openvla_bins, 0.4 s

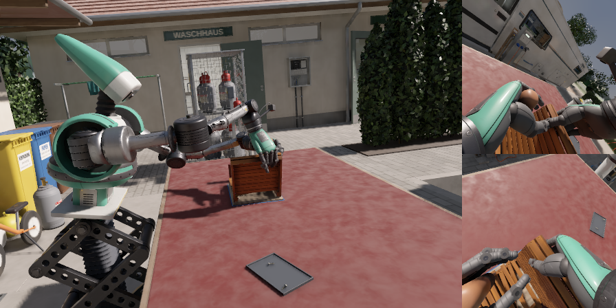R 139 31 1215, 6 77 63, 54 51 -67, 0, tips 29 47 123, 19 70 123, 4 50 126, -12 52 119, -28 103 103. L 163 -12 1249, 2 38 -93, -100 9 1, 31, tips 13 -17 125, 21 -62 126, 4 -63 125, -13 -63 121, -28 -65 109. Base. Camera 481, -9 -97 -22

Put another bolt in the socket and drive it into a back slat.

128 128 128 128 128 128 0 128 128 128 128 128 128 128 128 128 128 128 128 128 128 128 128 128 128 128 128 128 41 128 128 128 128 128 128 128 128 128 128 128 128 128 128 128 128 128 128
